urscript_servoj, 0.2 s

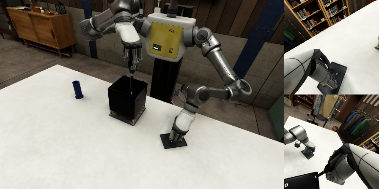R joints 84 34 -43 99 76 -86 28, 657 36 341, -1 -1 -100, 64 76 -1, 27, tips 15 27 134, 26 70 136, 7 70 135, -12 47 60. L joints 34 52 -37 114 38 -72 56, 659 263 33, 0 -14 -99, -100 2 0, 5, tips 17 -36 122, 19 -66 124, 7 -47 80, -11 -43 72. Torso joints 611. Base. Camera 1117 276 599, -73 -30 -62, -43 90 7
servoj([1.4735, 0.5897, -0.7539, 1.7231, 1.3192, -1.5071, 0.4928]) # right
rq_move(189) # right
set_thumb([0.015, 0.027, 0.134]) # right
set_index([0.026, 0.070, 0.136]) # right
set_middle([0.007, 0.070, 0.135]) # right
set_ring([-0.012, 0.047, 0.060]) # right
servoj([0.5859, 0.9147, -0.6502, 1.9904, 0.6659, -1.2614, 0.9705]) # left
rq_move(243) # left
set_thumb([0.017, -0.036, 0.122]) # left
set_index([0.019, -0.066, 0.124]) # left
set_middle([0.007, -0.047, 0.080]) # left
set_ring([-0.011, -0.043, 0.072]) # left
set_torso([0.611])
set_base([0.000, 0.000, 0.0000])

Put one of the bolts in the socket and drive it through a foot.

servoj([1.4775, 0.5896, -0.7518, 1.7238, 1.3210, -1.5095, 0.4955]) # right
rq_move(226) # right
set_thumb([0.014, 0.056, 0.124]) # right
set_index([0.024, 0.055, 0.131]) # right
set_middle([0.006, 0.057, 0.130]) # right
servoj([0.5854, 0.9151, -0.6495, 1.9914, 0.6664, -1.2614, 0.9710]) # left
rq_move(244) # left
set_thumb([0.017, -0.036, 0.123]) # left
set_index([0.018, -0.065, 0.124]) # left
set_ring([-0.011, -0.043, 0.071]) # left
set_base([0.000, 0.000, -0.0002])
